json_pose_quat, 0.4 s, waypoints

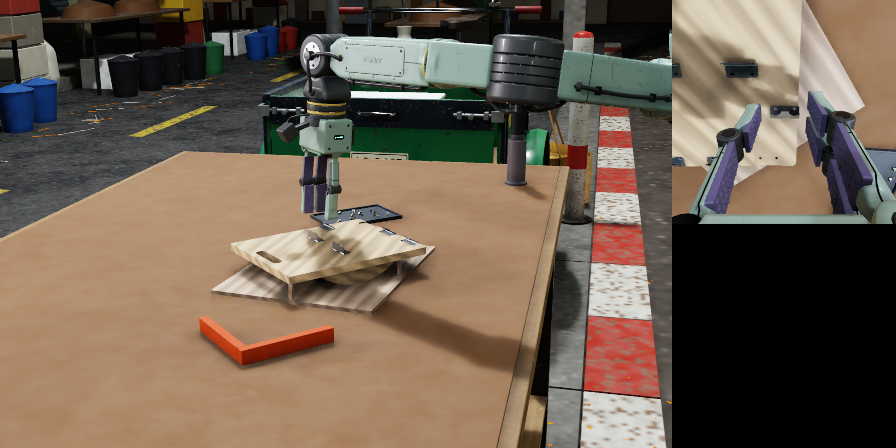R 820 90 83, 5 5 -100, 73 -68 1, 43. Base. Camera 386 1511 483, 27 -92 -28, -96 -27 -2
{"arm": {"position": [0.820, 0.090, 0.083], "rotation": [0.011, -0.916, -0.400, -0.033], "gripper": 0.043}, "base": [0.000, 0.000, 0.000]}

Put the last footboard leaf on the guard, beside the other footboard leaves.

{"arm": {"position": [0.821, 0.090, 0.082], "rotation": [-0.001, -0.916, -0.400, -0.002]}}
